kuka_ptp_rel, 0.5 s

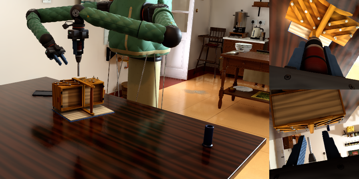R joints 79 53 -99 118 -71 27 140, 673 -46 238, 8 83 -56, -99 10 0, 33. L joints 77 43 -72 108 84 -101 153, 748 167 341, 0 0 -100, -100 0 0, 35. Torso joints 754. Camera 1955 1448 631, -78 -57 -27, -60 80 5

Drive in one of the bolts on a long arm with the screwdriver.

R: PTP_REL {A1 -0.03, A2 -0.01, A3 0.03, A4 -0.05, A5 0.06, A6 0.03, A7 -0.06}
L: PTP_REL {A1 -0.18, A2 -0.19, A3 -0.11, A4 -0.09, A5 -0.23, A6 0.15, A7 0.07}
L: GRIP(25.4)
